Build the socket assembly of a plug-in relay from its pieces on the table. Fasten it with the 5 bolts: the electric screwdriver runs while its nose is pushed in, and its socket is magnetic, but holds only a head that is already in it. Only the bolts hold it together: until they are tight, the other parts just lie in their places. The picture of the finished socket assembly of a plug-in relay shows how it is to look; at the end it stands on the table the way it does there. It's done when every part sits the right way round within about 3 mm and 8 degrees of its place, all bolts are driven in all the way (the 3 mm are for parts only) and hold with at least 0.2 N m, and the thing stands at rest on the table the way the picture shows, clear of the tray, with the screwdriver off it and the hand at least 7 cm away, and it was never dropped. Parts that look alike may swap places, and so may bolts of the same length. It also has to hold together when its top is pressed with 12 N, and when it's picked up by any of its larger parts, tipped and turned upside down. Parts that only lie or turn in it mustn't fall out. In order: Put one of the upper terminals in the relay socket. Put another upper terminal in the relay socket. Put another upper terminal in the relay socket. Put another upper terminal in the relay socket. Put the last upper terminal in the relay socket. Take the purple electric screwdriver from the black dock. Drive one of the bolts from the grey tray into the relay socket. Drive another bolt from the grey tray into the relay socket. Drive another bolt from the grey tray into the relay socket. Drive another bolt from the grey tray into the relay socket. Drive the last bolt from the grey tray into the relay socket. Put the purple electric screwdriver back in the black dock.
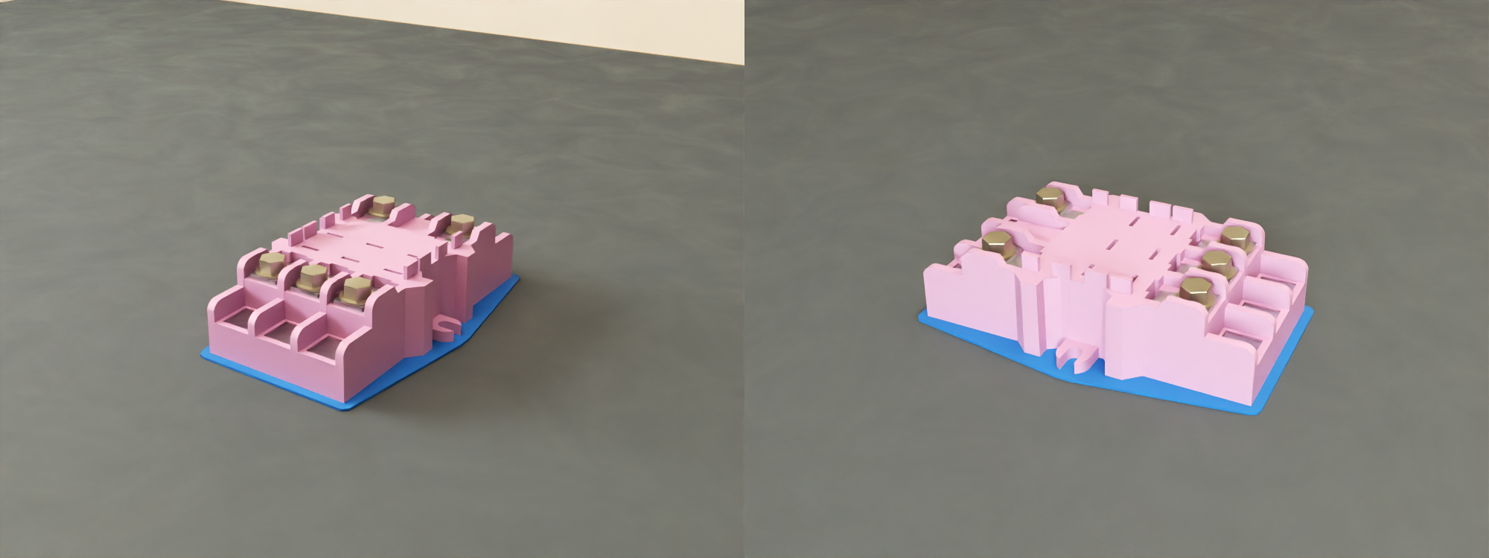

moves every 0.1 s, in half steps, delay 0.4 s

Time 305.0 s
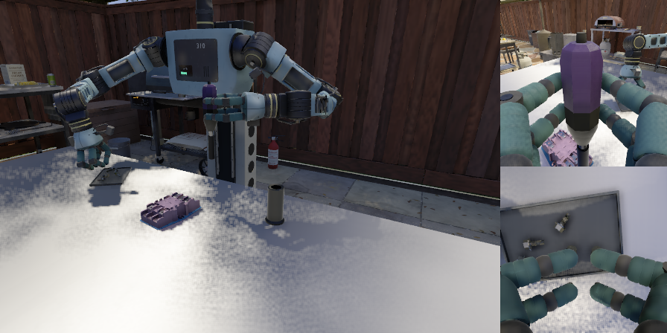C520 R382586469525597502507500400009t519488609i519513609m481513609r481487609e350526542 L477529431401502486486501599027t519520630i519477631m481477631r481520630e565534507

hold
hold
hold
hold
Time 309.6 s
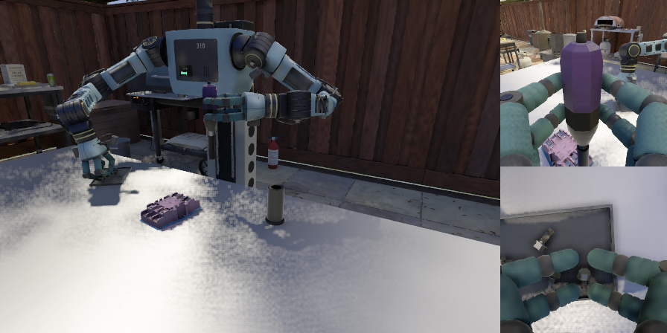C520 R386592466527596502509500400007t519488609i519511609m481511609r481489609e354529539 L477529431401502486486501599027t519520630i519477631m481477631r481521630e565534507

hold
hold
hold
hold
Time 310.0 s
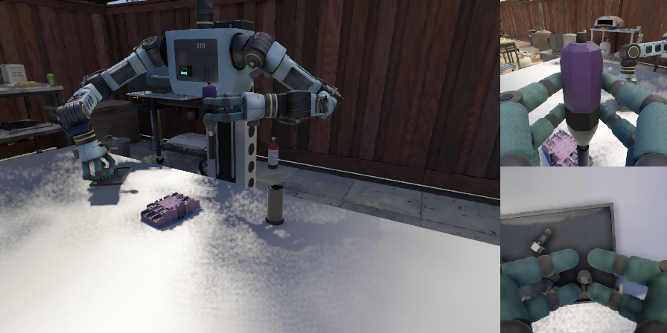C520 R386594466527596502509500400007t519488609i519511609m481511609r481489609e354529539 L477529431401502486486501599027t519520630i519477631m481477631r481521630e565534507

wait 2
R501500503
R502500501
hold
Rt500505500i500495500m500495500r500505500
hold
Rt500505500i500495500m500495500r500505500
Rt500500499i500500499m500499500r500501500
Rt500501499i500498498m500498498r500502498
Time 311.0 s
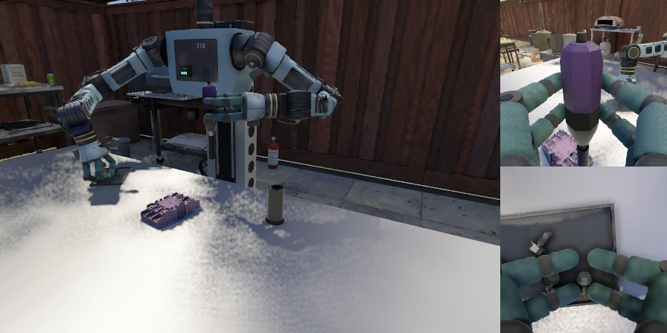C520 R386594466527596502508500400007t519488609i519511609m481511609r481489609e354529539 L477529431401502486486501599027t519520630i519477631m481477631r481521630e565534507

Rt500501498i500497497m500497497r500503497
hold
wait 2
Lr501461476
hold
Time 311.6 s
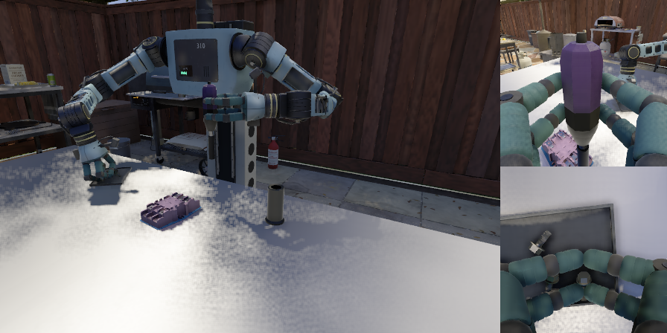C520 R386594466527596502508500400000t519493608i519507608m481507609r481493609e354529539 L477529431401502486486501599027t519520630i519477631m481477631r481521630e565534507

hold
Re514526507
hold
R501502503
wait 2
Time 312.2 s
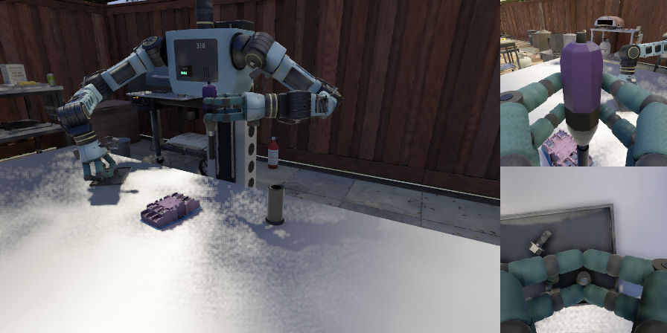C520 R386594466527596502508500400000t519493608i519506608m481507608r481493608e354529539 L477529431401502486486501599027t519520630i519477631m481477631r481520630e565534507

hold
hold
hold
hold
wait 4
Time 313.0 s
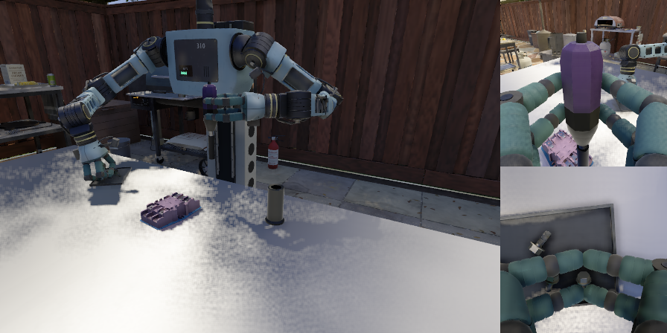C520 R386594466527596502508500400000t519493608i519506608m481507607r481493607e356533540 L477529431401502486486501599027t519520630i519477631m481477631r481520630e565534507

hold
hold
hold
hold
hold
Lt500477491i501538481
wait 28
R499500502498504495500 L494494504499504497500
R500500500499510488500 L486488506500508496500
R500500500499516484500 L466488509501522489500
R498500499499524484500 L442494517501538480500
R498500499499522488500i500499499 L423504523498550474500
Rt500499500i500501500m500500501r500500501 L416512533495556470500e484434366
R499502502500506496500t500498501i500503501m500502501r500498501 L417518538491558469500e465444372
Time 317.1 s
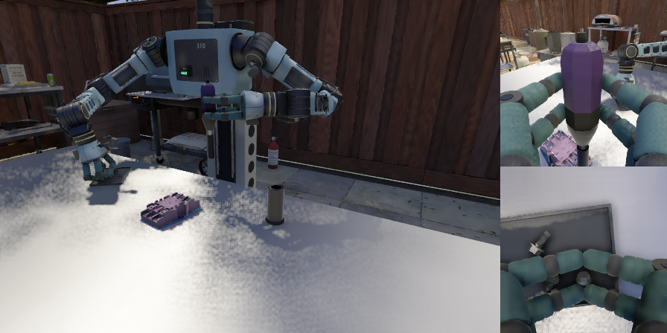C520 R386594466530595501505499400000t519493608i519506608m481507607r481493607e356533540 L476528432401503489489501599027t519520630i519477631m481477631r481521630e565533505

R500500504498502486500t500497501i500503501m500503501r500497501 L421522549489562465500e439478383
R500498504497502471500t500498501m500503502r500497502 L422524559484566465500
R499494502496502460500m500503502r500497502 L420528569480572465500
R499494502496500455500 L418532577477574466500
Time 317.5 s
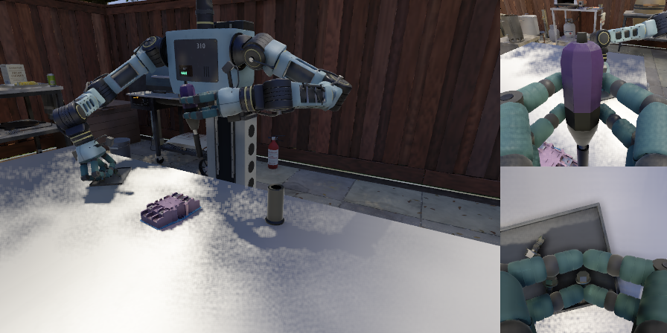C520 R386593465536593497495499400000t519492608i519507608m481507607r481493608e355534542 L462530437403518519519501598027t519520630i519477631m481477631r481521630e565525487

R499496502497500458500m500503502r500497502 L423538580473578470500
R498498504497500462500t500503500i500497500m500499502r500501502 L434540581471578474500t500476490
R500500504498500474500t500505500i500495500m500496501r500504501 L448540579468580479500
Rt500505500 L460538578468578484500
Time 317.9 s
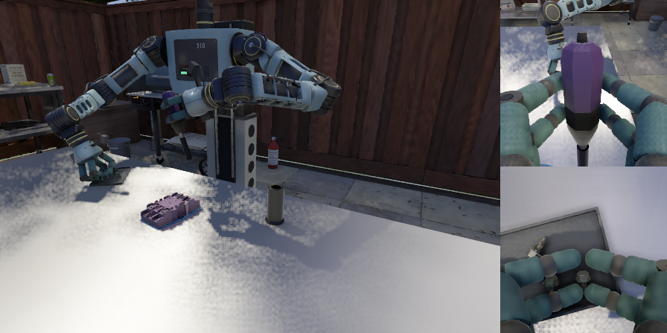C520 R386593465550586496493499400003t519490609i519509609m481509608r481491608e355535544 L450535447424539552557502582027t518520630i519477631m481477631r481521630e552525468

Rt500500499i500499500m500500501r500500501 L469536574468580488500e389490470
Rt500501498i500498498m500499499r500501499 L478536570468580492500e406470469
Ri500497497m500497498r500502498 L489538562468580497500e420452468
Ri500497497 L498540553469580500500e432442470
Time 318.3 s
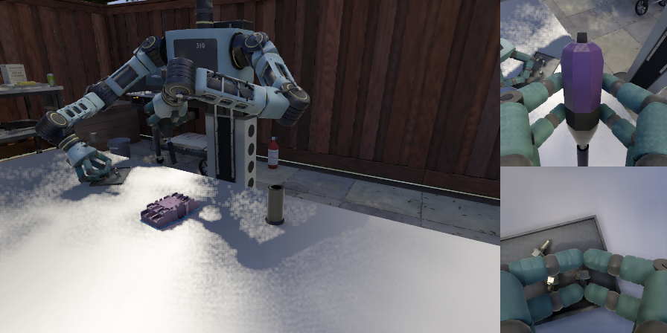C520 R386592465566575495493499400000t519493609i519507609m481508608r481493608e357537544 L439543461462559571589501546027t518520630i519477631m481477631r481521630e528530456

L504540540471580503500e437438474
Rm500498499r500502499 L508540529474582507500e441434479
Rt500502499 L511538519475582510500e447432481
L513536509477582513500e453438487
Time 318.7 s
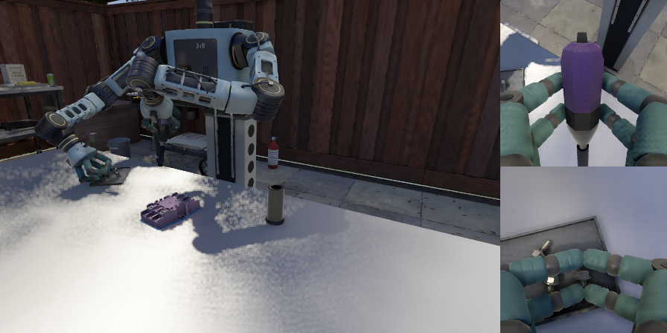C520 R386592466567574495493499400000t519493609i519506609m481507608r481493608e357537544 L437551472499573568600502499027t518520630i519477631m481477631r481521630e511526451

L514534498479582514500
L511534488483584516500e465460498
L505536478484584519500e471466499
L496538469487584520500
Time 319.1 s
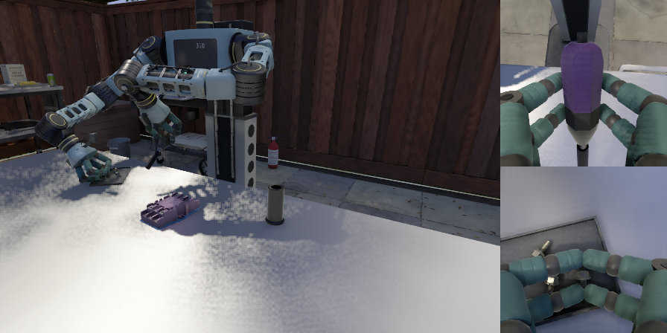C520 R386592466567574495493499400000t519493608i519506608m481507607r481493607e357537544 L438558477523582552590502457027t518520630i519477631m481477631r481521630e501516447

L486540461489582521500
L475542456493582523500
L464546457493574521500
L454546463497564519500
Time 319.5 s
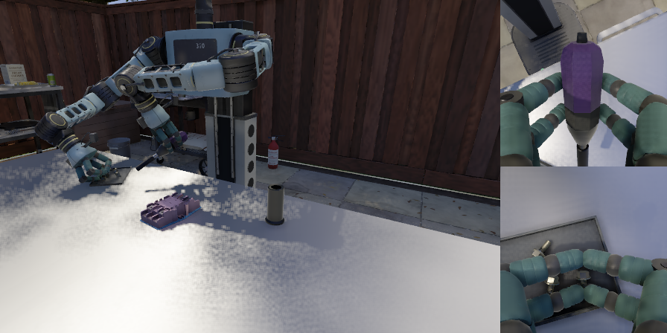C520 R386592466567574495493499400000t519494608i519506608m481507607r481493607e357537544 L440566473536590524552502415027t518520630i519477631m481477631r481521630e495508446

L454538476498542512500e469506511
L456524489498522508500
L462514499
L468512501498502504500
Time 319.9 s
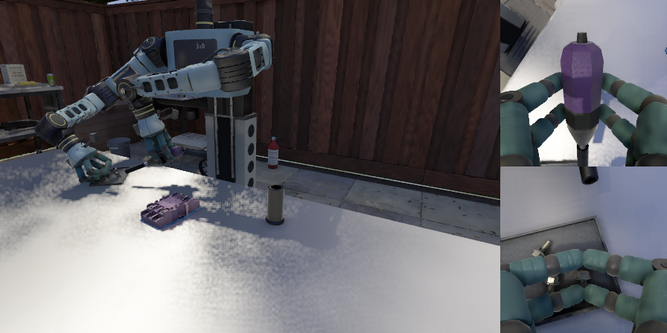C520 R386592466567574495493499400000t519494608i519506608m481507607r481493607e357537544 L435574465531595504507502400027t518520630i519477631m481477631r481521630e492508446

L477508502
L487502500501500503500
hold
hold
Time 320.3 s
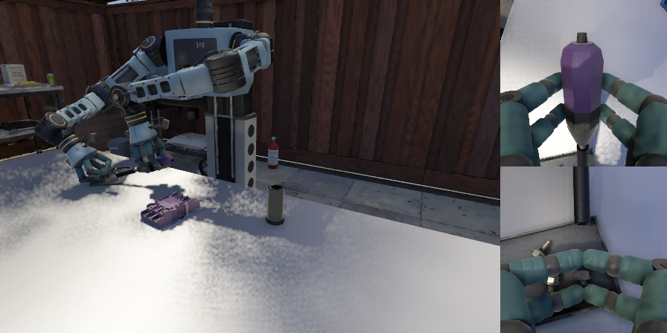C520 R386592466567574495493499400000t519494608i519506608m481507607r481493607e357537544 L429579463528596499493501400027t518520630i519477631m481477631r481521630e486509448

hold
L501498503
hold
hold
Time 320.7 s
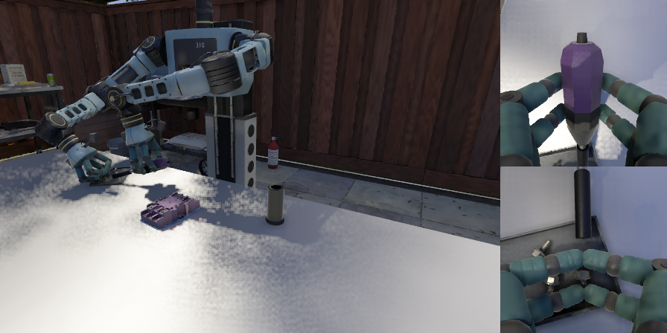C520 R386592466567574495493499400000t519494608i519506608m481507607r481493607e357537544 L425580463527596499492501400027t518520630i519477631m481477631r481521630e484510450

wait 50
Lr500461475
hold
hold
hold
hold
hold
hold
hold
hold
hold
hold
hold
hold
hold
hold
hold
hold
hold
hold
hold
hold
hold
hold
hold
hold
hold
hold
hold
hold
hold
hold
hold
hold
hold
hold
hold
hold
hold
hold
hold
hold
Li500537482
hold
hold
hold
hold
hold
hold
hold
hold
hold
hold
hold
hold
hold
hold
hold
hold
hold
L494498504501500498500
L486498506499498497500
L478500507500498496500
L477502506
L479502505
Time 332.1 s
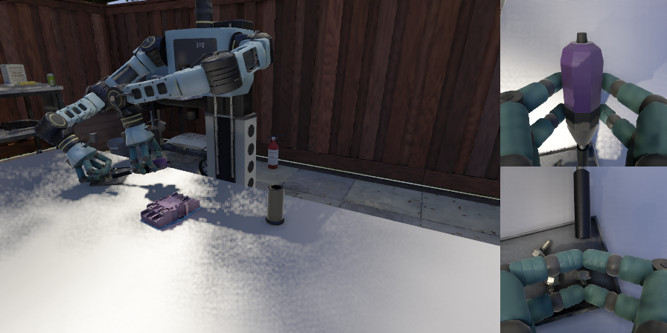C520 R386592466567574495493499400000t519494608i519506608m481507607r481493607e357537544 L425580463527596499493501400027t518520630i519477631m481477631r481520630e484510450

L482502504
L483500502
L484502501
L486500502
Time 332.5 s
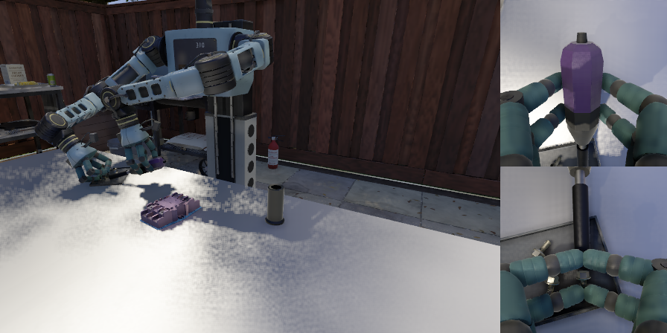C520 R386592466567574495493499400000t519494608i519506608m481507607r481493607e357537544 L422581464529596500494502400027t518520630i519477631m481477631r481520630e479510452

L490500502
L490498502
L491500500
L490500502
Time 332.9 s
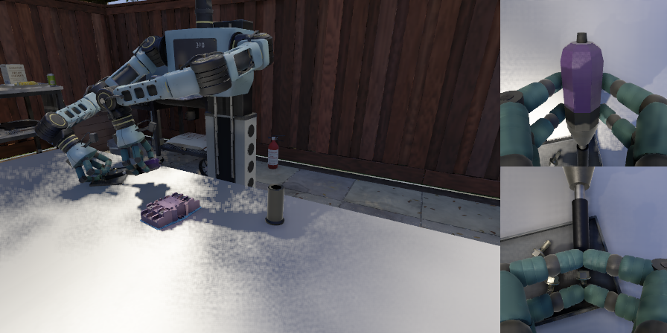C520 R386592466567574495493499400000t519494608i519506608m481507607r481493607e357537544 L419581464529596500494502400027t518520630i519477631m481477631r481520630e476511453

L487498503
L487498504
L487500504
L489500503
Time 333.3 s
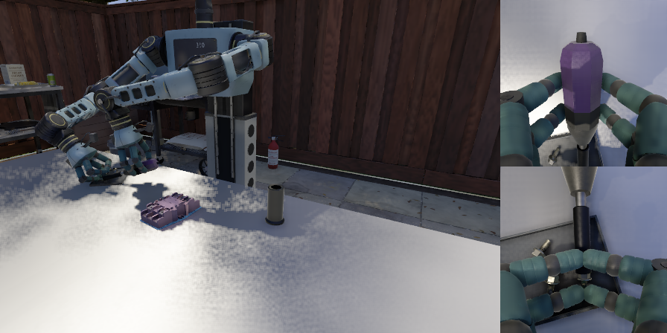C520 R386592466567574494493499400000t519494608i519506608m481507607r481493607e357537544 L417582464529596500494502400027t519520630i519477631m481477631r481520630e475511454

L492500503
hold
hold
L502496501
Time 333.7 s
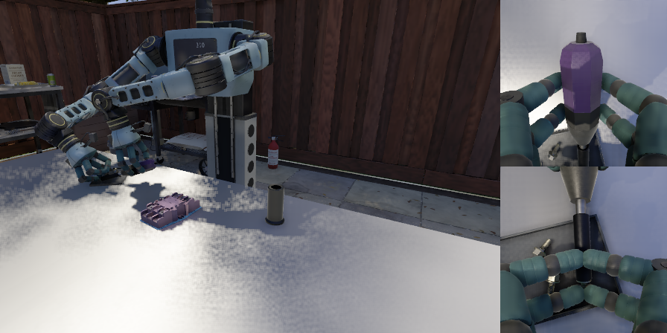C520 R386592466567574494493499400000t519494608i519506608m481507607r481493607e357536544 L415582464529596500494502400027t519520630i519477631m481478631r481521630e473512456

L506496501
L507496499
L504496500
hold
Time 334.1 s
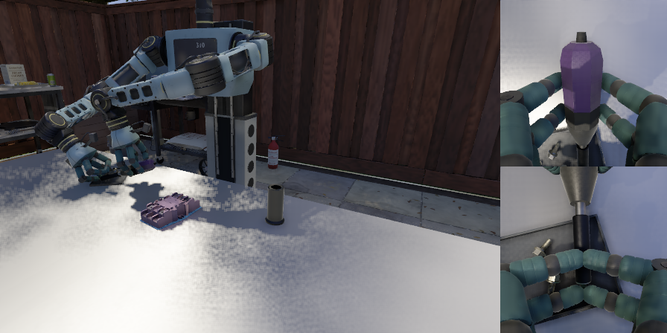C520 R386592466567574494493499400000t519494608i519506608m481507606r481493607e357536544 L414582464529596500494502400027t519520630i519477631m481477631r481520630e472512456

hold
hold
hold
hold
hold
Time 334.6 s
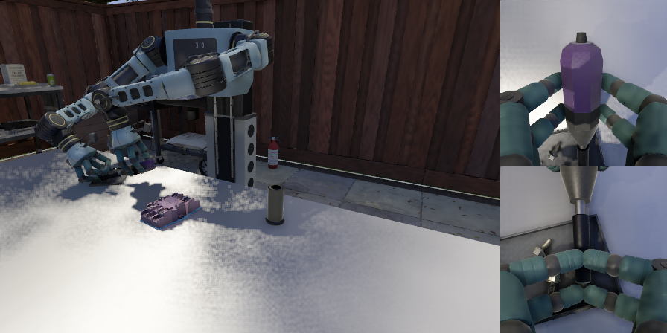C520 R386592466567574494493499400000t519494608i519506608m481506606r481493607e357537544 L415582464529596500494502400027t519520630i519477631m481477631r481521630e473512455

hold
hold
hold
hold
hold
hold
hold
hold
hold
hold
hold
Li500538481
hold
hold
hold
hold
hold
hold
hold
hold
Lm500539476
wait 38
Rt500500499i500499499m500500501r500501500
Rt500496500i500503500m500503502r500497501
Rt500493501i500508501m500507503r500493502
Rt500493501i500508501m500508503r500493502
Rm500508503r500492503
Rm500508503r500493503
Rt500499500m500507503r500494503
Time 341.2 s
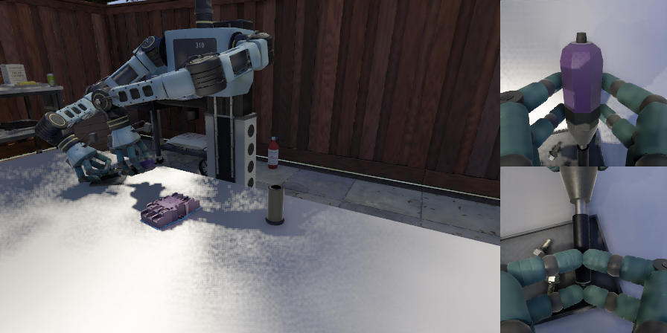C520 R386592466567574494493499400000t519491608i519508608m481508607r481492607e357537544 L415582464529596500494502400027t519520630i519477631m481477631r481520630e473512455

Rm500507503r500494503
R502502501
R497500501r500495503
R493492501m500504503r500496503 L506492501
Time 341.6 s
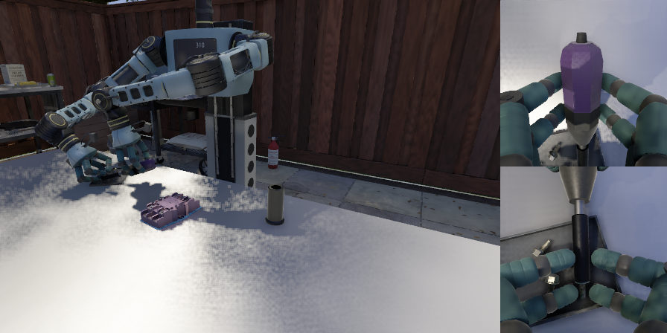C520 R386592466567574494493499400013t519485609i519514609m481513608r481486608e357537544 L415582464529596500494502400027t519520630i519477631m481477631r481520630e473512455

R487480503501502503500t500501500i500499500 L513484500500498500500
R489472512502508517500t500503500i500497500m500496501r500504501 L524474506499492497500
R494468524503516538500t500503500m500494499r500506499 L532466516499480493500
R504480536507524556500m500493499r500506499 L541460530501464489500e518488487
R508496540512528565500t500502498i500497498m500497497r500503497 L548458543502448483500
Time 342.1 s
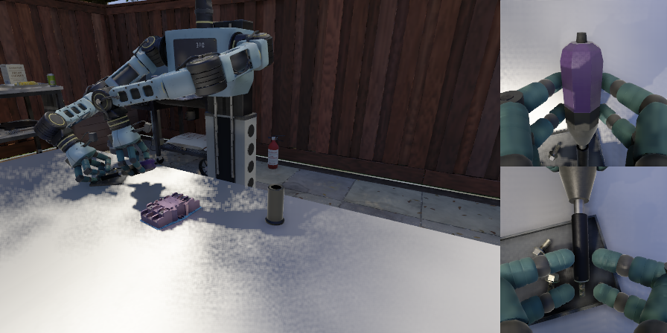C520 R385591466567574495493499400014t519485609i519515609m481518609r481483609e357536544 L415582464529596500493502400027t518520630i519477631m481477631r481520630e473512455

R512514533512526556500t500501500i500499500m500498499r500502499 L548458547506434480500
R511526519508518538500 L541460551507426479500
R509524509504510518500 L533462544509422478500
L525464540514420478500e525508490
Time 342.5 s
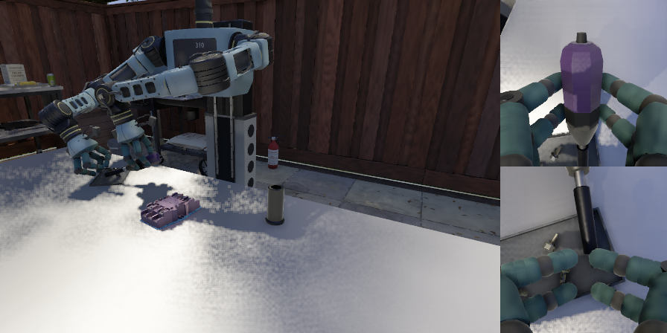C520 R383587469552585492486499401008t519488609i519512609m481514610r481487610e352534550 L420577466532595502504501400027t518520630i519477631m481477631r481520630e476510453

R504504502 L517466529517420480500
R504500502 L511466519519420481500
L506466505520420483500
L502466492523420485500
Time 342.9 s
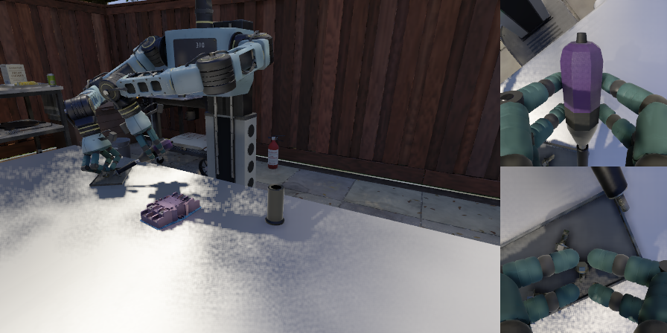C520 R384591473527596491474499404006t519489609i519511609m481512609r481488609e351533552 L427570475538590520544501410027t518520630i519477631m481477631r481520630e480511451

L500464478527420487500
L500464466528422490500e564508486
L501464449530422493500
L505466433533424497500
